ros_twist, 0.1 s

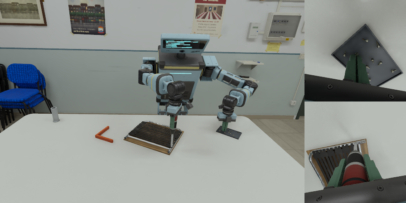R 669 -113 175, 0 1 -100, 89 -45 -1, 37. L 466 278 21, 1 -1 -100, 7 100 -1, 2. Base. Camera 1504 -263 654, -92 3 -38, 3 100 2

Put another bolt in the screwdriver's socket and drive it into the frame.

right_twist: {linear: {x: -0.014, y: 0.011, z: 0.033}, angular: {x: 0.05, y: 0.05, z: -0.11}}
right_gripper: {position: 0.000}
left_twist: {linear: {x: 0.039, y: -0.114, z: 0.034}, angular: {x: -0.38, y: -0.13, z: 1.05}}
left_gripper: {position: 0.000}
cmd_vel: {linear: {x: 0.000, y: 0.000}, angular: {z: 0.00}}
